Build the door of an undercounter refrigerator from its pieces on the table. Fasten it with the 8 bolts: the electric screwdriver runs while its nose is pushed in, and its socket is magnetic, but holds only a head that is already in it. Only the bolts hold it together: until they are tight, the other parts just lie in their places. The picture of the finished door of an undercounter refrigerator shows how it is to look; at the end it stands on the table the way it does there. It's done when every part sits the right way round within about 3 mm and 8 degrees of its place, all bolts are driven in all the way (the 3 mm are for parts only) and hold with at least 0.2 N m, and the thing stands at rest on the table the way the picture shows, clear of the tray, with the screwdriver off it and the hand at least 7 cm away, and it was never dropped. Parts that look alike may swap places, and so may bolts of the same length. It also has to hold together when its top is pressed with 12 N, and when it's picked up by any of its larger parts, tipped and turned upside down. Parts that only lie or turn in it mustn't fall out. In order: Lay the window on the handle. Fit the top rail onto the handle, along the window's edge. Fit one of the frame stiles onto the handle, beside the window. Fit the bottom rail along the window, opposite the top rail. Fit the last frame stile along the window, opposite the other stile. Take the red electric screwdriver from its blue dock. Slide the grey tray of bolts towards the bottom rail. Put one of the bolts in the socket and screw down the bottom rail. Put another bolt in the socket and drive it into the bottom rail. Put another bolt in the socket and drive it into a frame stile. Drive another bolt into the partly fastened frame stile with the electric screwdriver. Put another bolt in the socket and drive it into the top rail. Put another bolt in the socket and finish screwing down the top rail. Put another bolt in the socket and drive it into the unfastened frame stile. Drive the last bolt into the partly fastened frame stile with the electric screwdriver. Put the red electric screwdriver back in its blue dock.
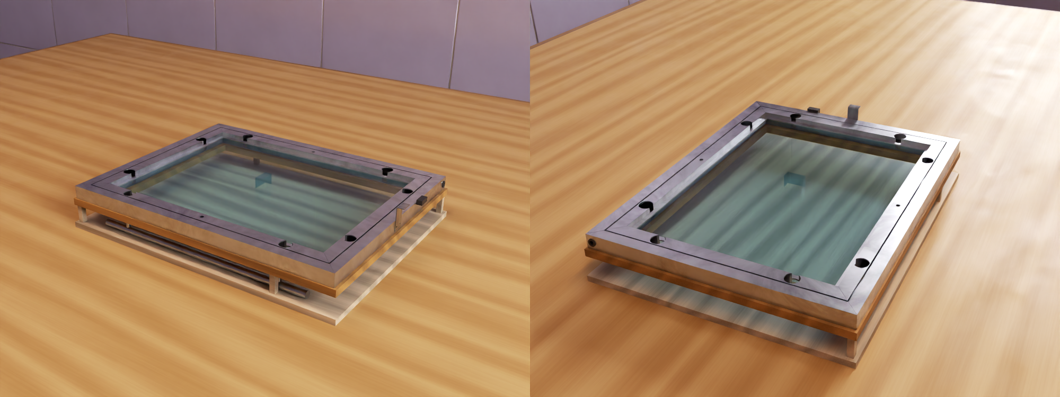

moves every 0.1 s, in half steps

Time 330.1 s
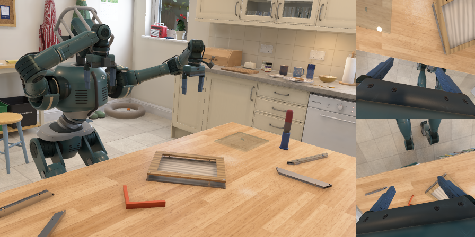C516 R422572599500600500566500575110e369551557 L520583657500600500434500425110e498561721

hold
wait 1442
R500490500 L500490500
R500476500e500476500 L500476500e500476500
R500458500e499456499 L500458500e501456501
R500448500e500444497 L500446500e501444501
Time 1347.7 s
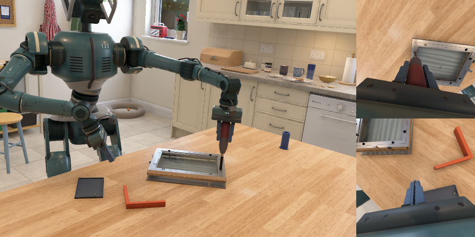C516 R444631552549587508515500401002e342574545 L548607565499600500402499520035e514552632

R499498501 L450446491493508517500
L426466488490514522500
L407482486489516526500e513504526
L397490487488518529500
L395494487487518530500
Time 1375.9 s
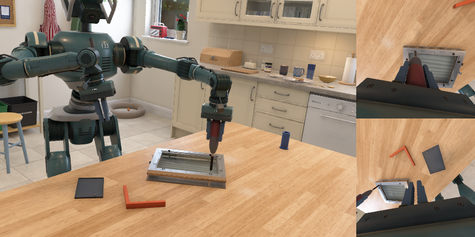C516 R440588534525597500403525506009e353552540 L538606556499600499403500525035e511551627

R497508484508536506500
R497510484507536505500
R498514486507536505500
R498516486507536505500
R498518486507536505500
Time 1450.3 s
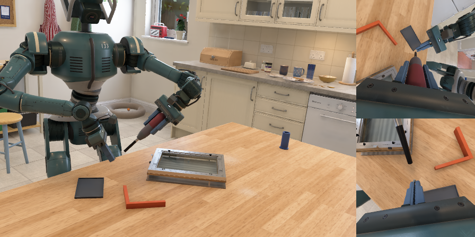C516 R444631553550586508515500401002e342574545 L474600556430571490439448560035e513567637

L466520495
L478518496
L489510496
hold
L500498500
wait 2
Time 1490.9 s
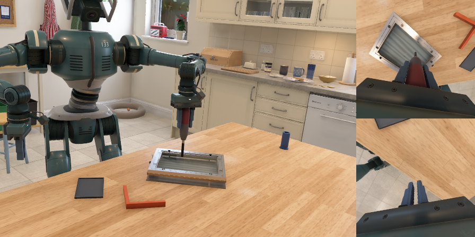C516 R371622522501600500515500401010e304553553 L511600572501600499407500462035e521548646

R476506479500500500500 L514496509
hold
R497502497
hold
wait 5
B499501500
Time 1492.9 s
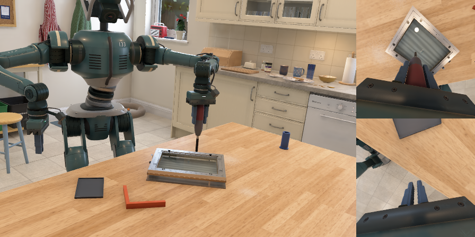C516 R381623542500600500511500401010e316553577 L526600589501600499406500466035e537548662

B485537492
B486536492
B486535492
B487532492
B488528493
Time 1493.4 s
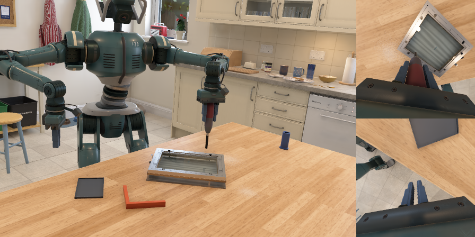C516 R391623558500600500508500400010e327553595 L537600600500600499405500469035e551548673

B490524494
B492520496
B495515497
B497509498
B498504499
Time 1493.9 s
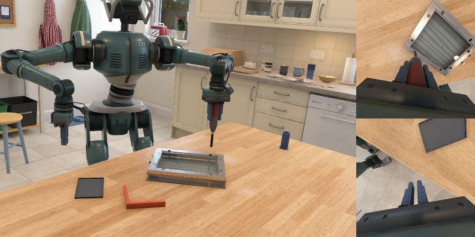C516 R396623564500600500507500400010e332553603 L542600605500600499405500470035e558548678

B498503499
B496507498
B493513496
B490519495
B488524494
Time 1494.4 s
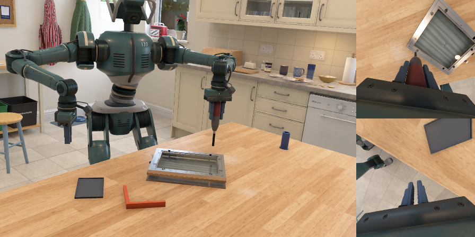C516 R398623570500600500506500400010e335553609 L545600609501600499404500471035e561548681

B486529493
B484532492
B483534491
B482536490
B481537490
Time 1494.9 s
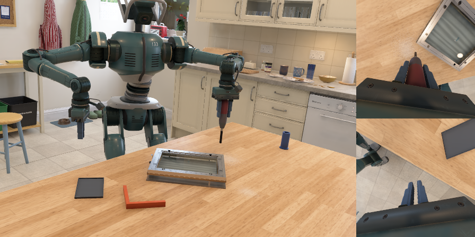C516 R407623586500600500503500400010e345553626 L555600620501600499403500475035e573548692

B481538490
B482537490
B483535490
B484532491
B485530492
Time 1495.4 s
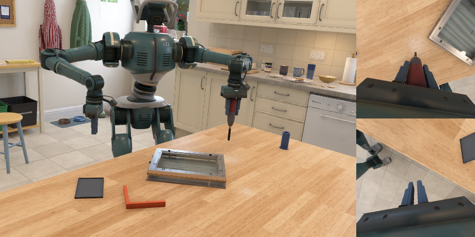C516 R416623603500600500499500400010e356553645 L566600631500600499402500478035e586548703

B487526493
B489521494
B492515496
B495510497
B497505499
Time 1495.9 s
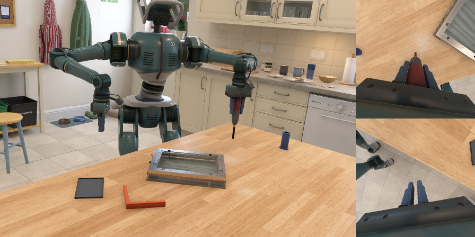C516 R421623611500600500497500400010e362553655 L571600637500600499402500480035e594548708

hold
hold
hold
hold
hold
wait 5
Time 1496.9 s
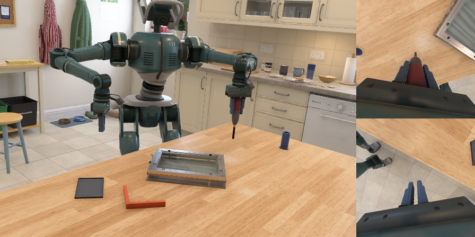C516 R421623611500600500497500400010e362553656 L571600637500600499402500480035e594548709

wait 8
L504496502500498500500
L512496505500496500500
L529492514500490500500
L547490525500484500500
L563488535500478500500
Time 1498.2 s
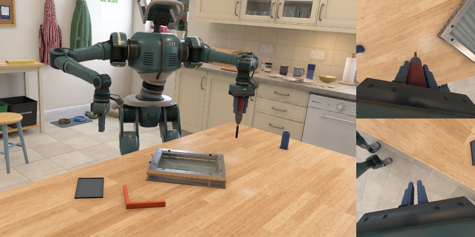C516 R421623611500600500497500400010e362553656 L577599639501600499404500473035e596548713

L577488541500472500500
L584486546500470500500
L584486546500470500500
L586486546500468500500
L587486543500468500500e511488546
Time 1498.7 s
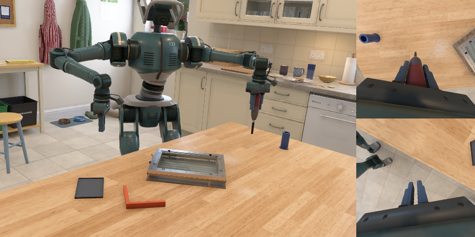C516 R421623611500600500497500400010e362553656 L599596651500600499414500448035e601547726

L587486543500468500500
L584484546500470500500
L583484549501470499500
L585484548501470499500
L586482546499468499500
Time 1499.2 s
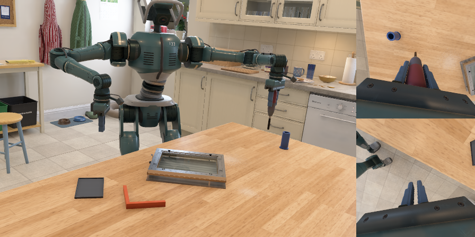C516 R421623611500600500497500400010e362553656 L622593663500600500432500426035e603545736

L585482545499468499500
L582482545500470500500
L581484543500470500500
L573494540500472500500
L553514530500480500500
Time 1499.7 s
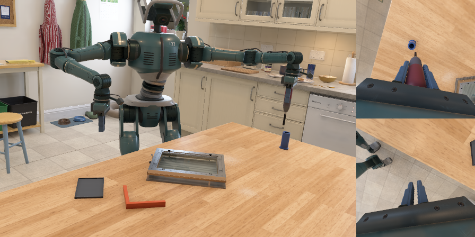C516 R421623611500600500497500400010e363553656 L643590675500600499456499410035e603544738

L533528516501488499500
L515530505
L503520500
L500508500
hold
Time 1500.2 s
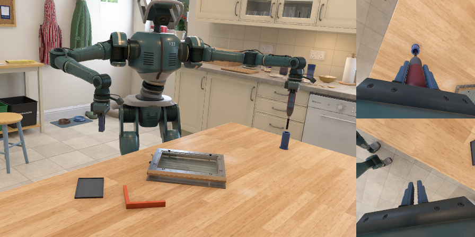C516 R421623611500600500497500400010e363553656 L648596677501600500460500408035e603546737

L500498500
hold
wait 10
L499500501e501492504
L499508501
L501516501497500500500
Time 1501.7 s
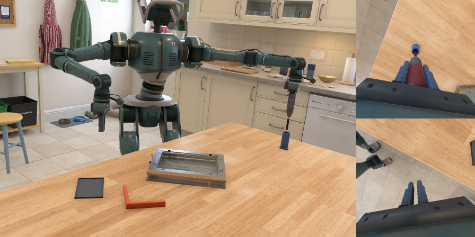C516 R421623611500600500497500400010e363553656 L648597677501600500460500408035e603545737

L503526500
L501534499
L500538497
L500538500
L499536501
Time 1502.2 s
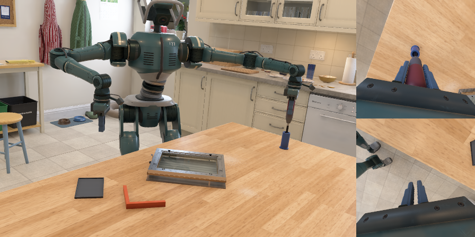C516 R421623611500600500497500400010e363553656 L648606677501600499460499408035e603548737

L500536503
L500536500
L500536500
L499530499
L500522500
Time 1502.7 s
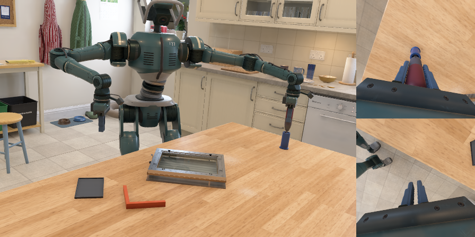C516 R421623611500600500497500400010e362553656 L648616677501600499460499408035e602551737

L499514499
L499510499
L499510501
L500510503
L500506503
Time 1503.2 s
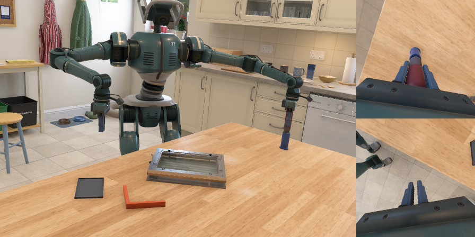C516 R421623611500600500497500400010e362553656 L648620677501600499460499408035e602552736

L500502500
hold
L500500500
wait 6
L500502500500500500525
hold
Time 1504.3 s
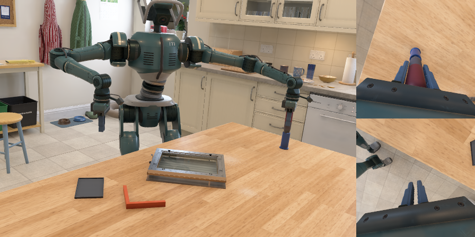C516 R421623611500600500497500400010e363553656 L648621677501600499460499408041e602553736

hold
hold
hold
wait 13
L500496500
L500488500
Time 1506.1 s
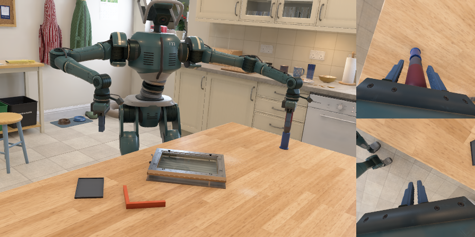C516 R421623611500600500497500400010e363553656 L648621677501600499460499408060e602553736

L500474500
L499458501
L499444501
L499438501
L500434500
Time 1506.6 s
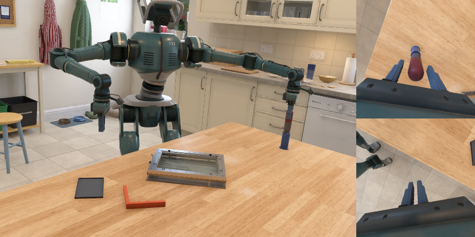C516 R421623611500600500497500400010e363553656 L648609677501600499460499408060e603549738

L501432499
L500434497e500476497
L500436497
L500446497
L501462499
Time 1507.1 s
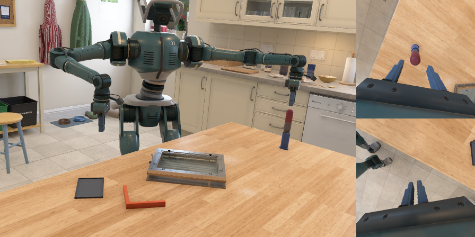C516 R421623611500600500497500400010e363553656 L648592677501600499460499408060e603544737

L503476500
L501490501
hold
hold
hold
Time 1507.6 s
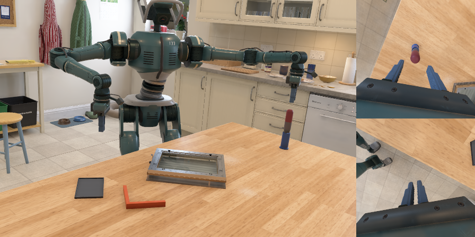C516 R421623611500600500497500400010e363553656 L649589677501600499460499408060e603543737

hold
L500500500
hold
hold
hold
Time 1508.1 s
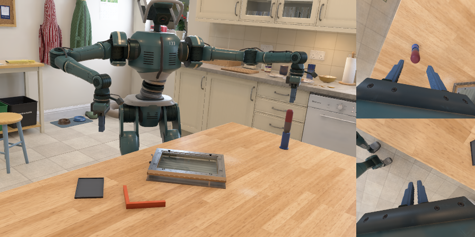C516 R421623611500600500497500400010e363553656 L649589677501600499460499408060e603543737

done
